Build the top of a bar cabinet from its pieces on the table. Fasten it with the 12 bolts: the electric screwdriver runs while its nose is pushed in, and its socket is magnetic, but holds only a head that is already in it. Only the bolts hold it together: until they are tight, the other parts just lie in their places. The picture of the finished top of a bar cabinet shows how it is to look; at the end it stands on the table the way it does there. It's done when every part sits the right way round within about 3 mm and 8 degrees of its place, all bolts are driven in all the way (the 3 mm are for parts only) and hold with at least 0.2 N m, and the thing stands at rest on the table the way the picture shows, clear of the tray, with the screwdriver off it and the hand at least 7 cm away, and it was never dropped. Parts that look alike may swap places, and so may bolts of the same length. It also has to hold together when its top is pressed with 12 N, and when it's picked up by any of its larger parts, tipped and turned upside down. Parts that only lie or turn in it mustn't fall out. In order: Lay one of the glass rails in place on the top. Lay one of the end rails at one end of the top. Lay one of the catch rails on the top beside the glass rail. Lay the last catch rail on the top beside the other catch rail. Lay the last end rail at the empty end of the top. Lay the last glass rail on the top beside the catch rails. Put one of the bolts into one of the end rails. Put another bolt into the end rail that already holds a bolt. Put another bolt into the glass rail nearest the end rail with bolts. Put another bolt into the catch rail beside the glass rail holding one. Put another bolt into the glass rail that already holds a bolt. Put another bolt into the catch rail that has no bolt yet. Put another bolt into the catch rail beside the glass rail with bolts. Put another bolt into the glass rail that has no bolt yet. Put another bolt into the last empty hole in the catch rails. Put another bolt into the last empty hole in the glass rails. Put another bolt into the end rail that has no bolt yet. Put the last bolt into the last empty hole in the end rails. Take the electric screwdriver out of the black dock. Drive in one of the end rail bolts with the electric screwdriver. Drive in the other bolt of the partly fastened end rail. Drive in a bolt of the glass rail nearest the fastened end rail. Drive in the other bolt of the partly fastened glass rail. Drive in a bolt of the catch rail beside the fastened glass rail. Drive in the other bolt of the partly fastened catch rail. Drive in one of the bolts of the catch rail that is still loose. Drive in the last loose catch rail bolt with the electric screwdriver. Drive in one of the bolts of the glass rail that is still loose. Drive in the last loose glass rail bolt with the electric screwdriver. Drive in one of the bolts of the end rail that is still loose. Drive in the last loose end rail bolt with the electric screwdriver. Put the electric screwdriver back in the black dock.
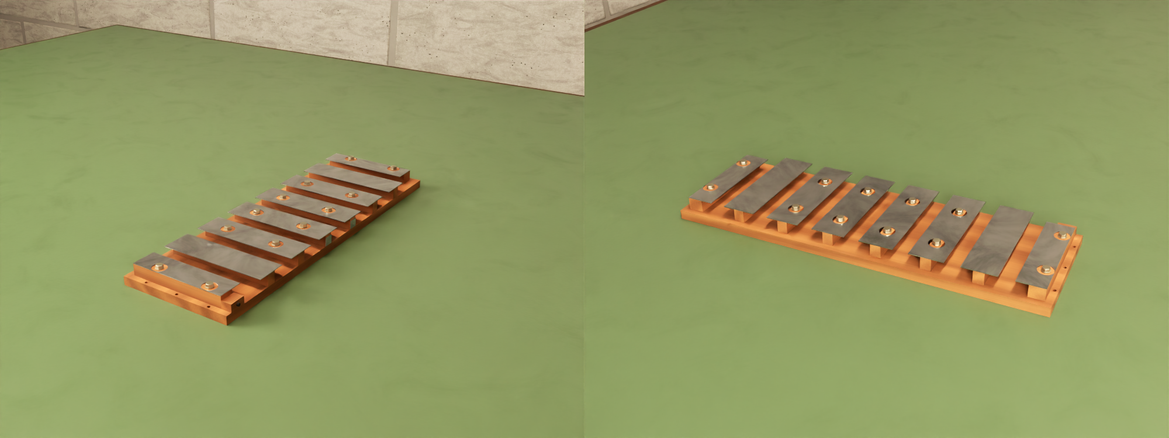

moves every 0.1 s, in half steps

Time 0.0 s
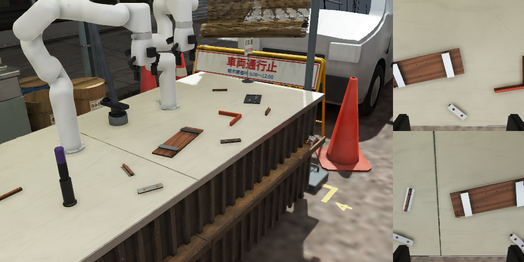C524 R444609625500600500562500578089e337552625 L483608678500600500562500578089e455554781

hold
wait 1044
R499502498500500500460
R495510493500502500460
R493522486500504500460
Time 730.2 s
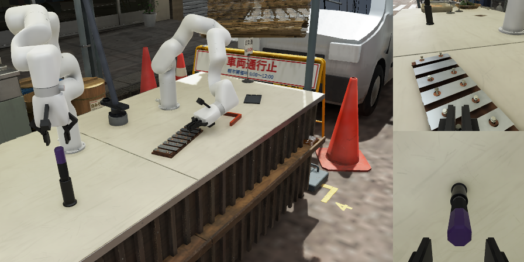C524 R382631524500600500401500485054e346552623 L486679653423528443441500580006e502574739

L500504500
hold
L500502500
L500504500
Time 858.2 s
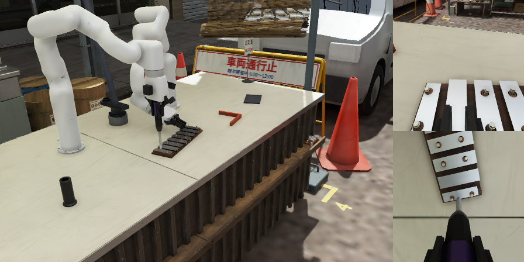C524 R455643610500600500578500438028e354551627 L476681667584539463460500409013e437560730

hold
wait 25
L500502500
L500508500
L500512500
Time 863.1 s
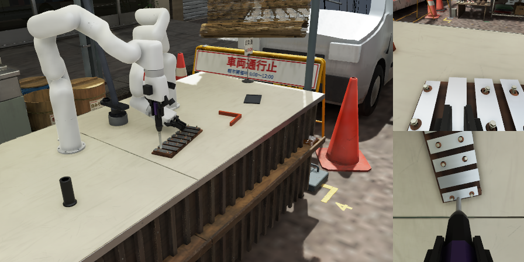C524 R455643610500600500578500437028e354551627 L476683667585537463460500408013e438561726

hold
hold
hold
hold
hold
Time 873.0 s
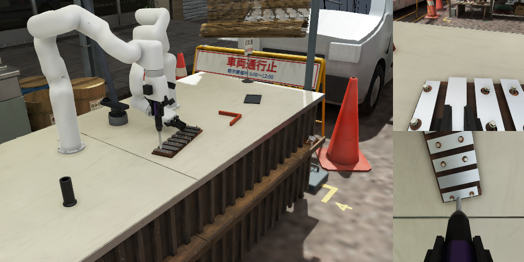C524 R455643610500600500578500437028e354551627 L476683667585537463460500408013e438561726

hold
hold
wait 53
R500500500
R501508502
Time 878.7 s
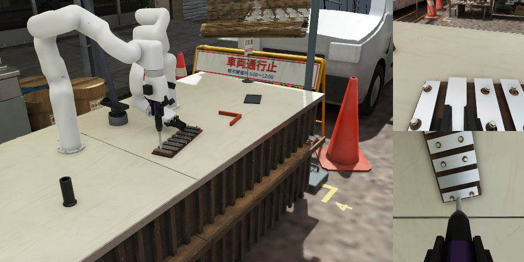C524 R455643610500600500578500437028e354551627 L476683667585537463460500408013e438561726

R502514503
R499514503
R501510502
R500508500
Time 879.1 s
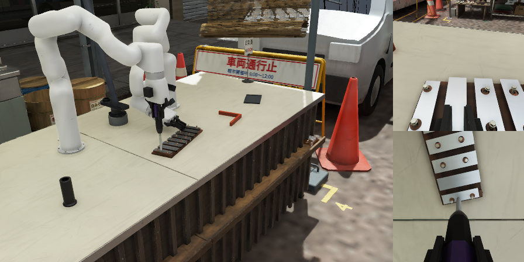C524 R455646611500600500578500437028e355551627 L476683667585537463460500408013e438561726

R500508500
R500504500
R500504500
hold
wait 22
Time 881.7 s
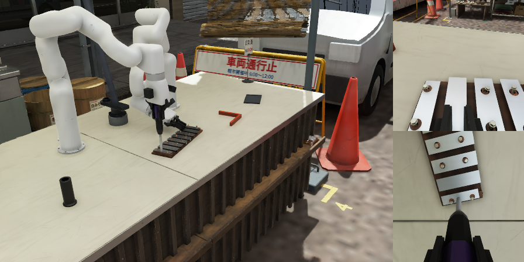C524 R455646611500600500578500437028e355551628 L476683667585537463460500408013e438561726

R498496501
R497484499
R497472499
R496468501
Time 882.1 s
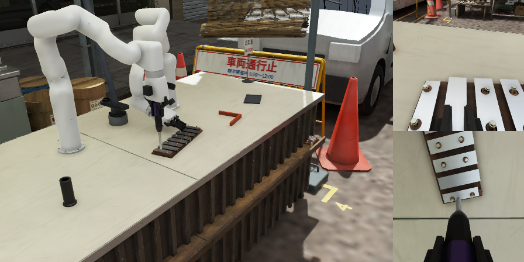C524 R455643611500600500578500437028e354551627 L476683667585537463460500408013e438561726

R485482503
R475496505e471502483
R476504504
hold
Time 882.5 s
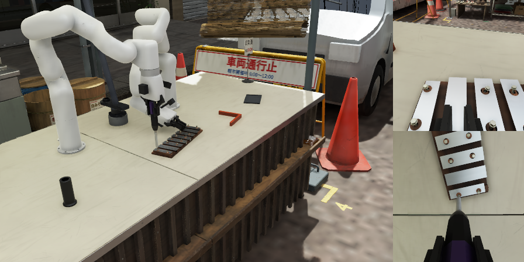C524 R450642612500600500578500437028e348551624 L476683667585537463460500408013e438561726

hold
hold
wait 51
R501500502
R506506505
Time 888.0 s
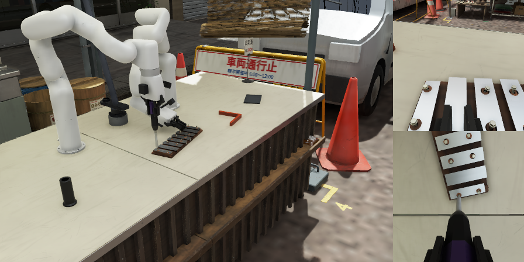C524 R451642612500600500578500437028e348551624 L476683667585537463460500408013e438561726

R507508507
R503506505
R500502500
hold
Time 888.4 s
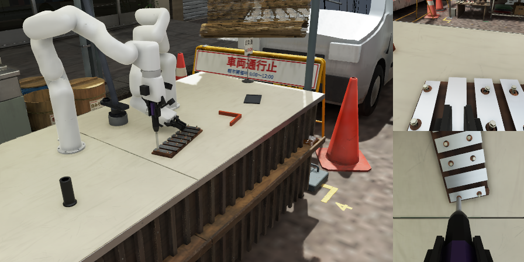C524 R451644613500600500578500437028e350551625 L476683667585537463460500408013e438561726

R498502497
hold
R497502495
R497502495
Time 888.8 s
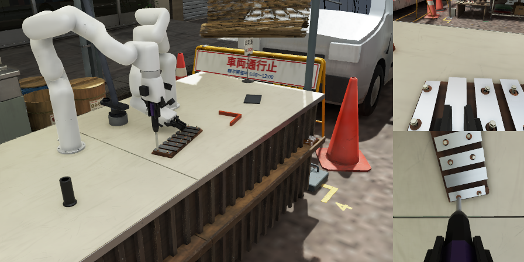C524 R451644612500600499578500437028e349551625 L476683667585537463460500408013e438561726

hold
R501500502
R503498505
R505498507
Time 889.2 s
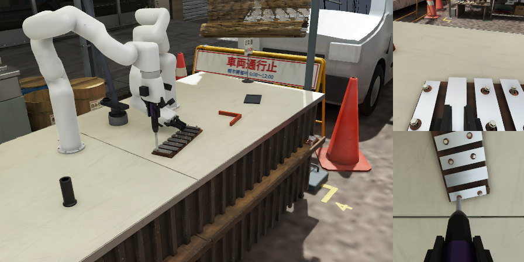C524 R451645612500600500578500437028e350551625 L476683667585537463460500408013e438561726

hold
hold
R502500499
hold
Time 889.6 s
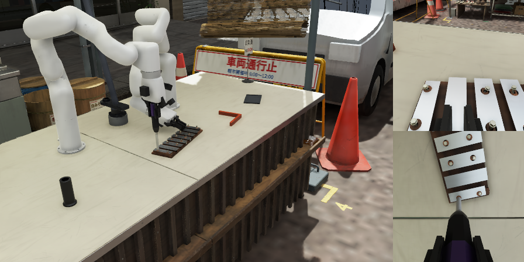C524 R451645612500600500578500437028e350551625 L476683667585537463460500408013e438561726

hold
R500500500
hold
hold
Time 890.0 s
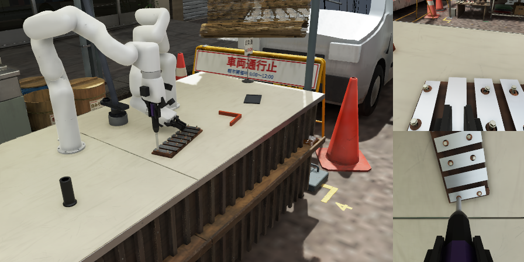C524 R451645612500600500578500437028e350551625 L476683667585537463460500408013e438561726

hold
hold
hold
hold
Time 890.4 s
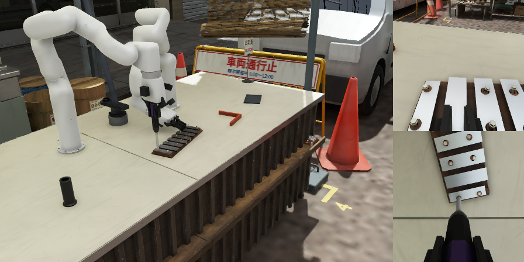C524 R451645612500600500578500437028e350551625 L476683667585537463460500408013e438561726

hold
hold
hold
hold
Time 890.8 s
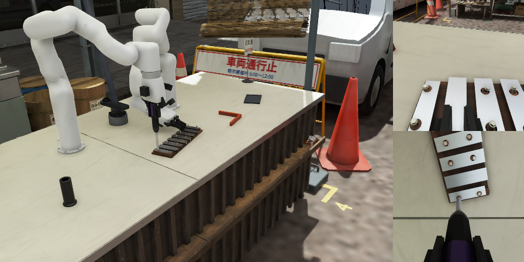C524 R451645612500600500578500437028e350551625 L476683667585537463460500408013e438561726

hold
hold
hold
hold
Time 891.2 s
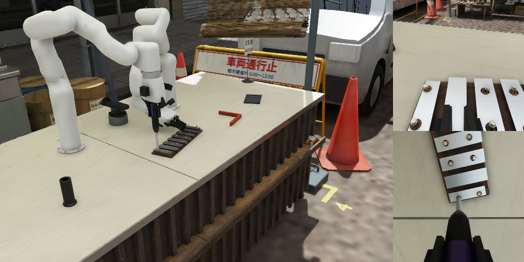C524 R451645612500600500578500437028e350551625 L476683667585537463460500408013e438561726

hold
hold
hold
hold
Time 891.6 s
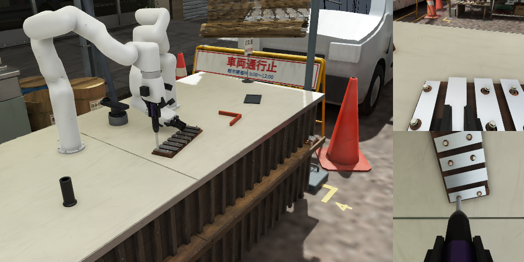C524 R451645612500600500578500437028e350551625 L476683667585537463460500408013e438561726

hold
hold
hold
hold
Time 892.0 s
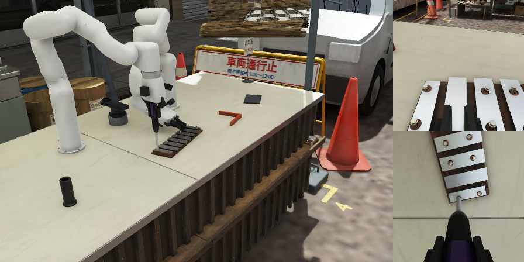C524 R451645612500600500578500437028e350551625 L476683667585537463460500408013e438561726

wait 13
R500502500
R500506500
R500508500
R499510498
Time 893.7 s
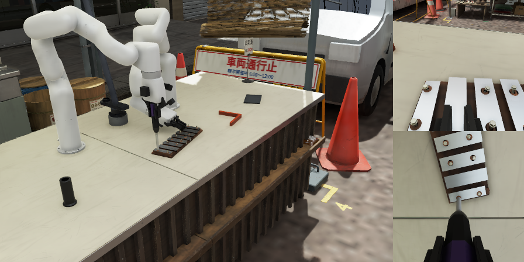C524 R451645612500600500578500437028e350551625 L476683667585537463460500408013e438561726

R499510498
R499510498
R498510501
R498510501
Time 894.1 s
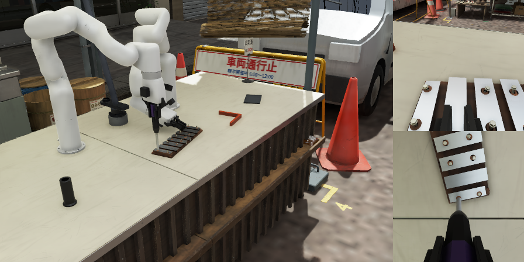C524 R451645612499600500578500437028e351551625 L476683667585537463460500408013e438561726

R498512501
hold
hold
hold
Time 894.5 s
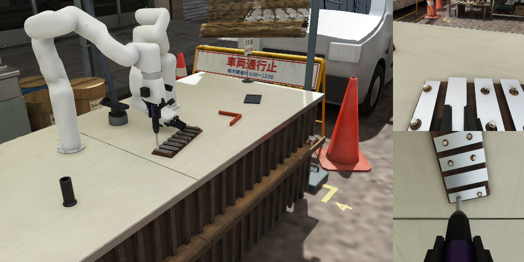C524 R451646612499600500578500437028e351551626 L476683667585537463460500408013e438561726

R497510499
R497512499
hold
hold
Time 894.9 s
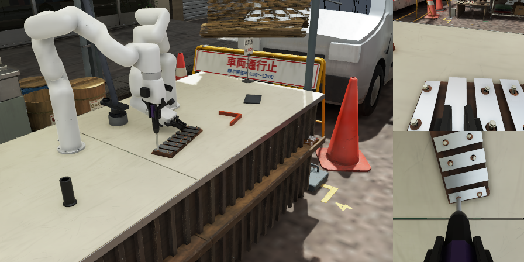C524 R451646612499600500578500437028e351551626 L476683667585537463460500408013e438561726

hold
hold
R498512501
hold
